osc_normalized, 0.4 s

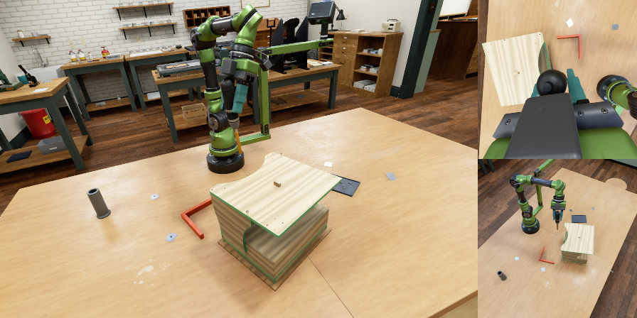R 326 -46 1133, 16 -37 -92, -91 -41 0, 36. Camera 957 -238 1350, -83 26 -50, 35 93 -9

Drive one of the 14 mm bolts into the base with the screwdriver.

[0.069, 0.539, 0.030, -0.126, -0.065, 0.086, 0.44]
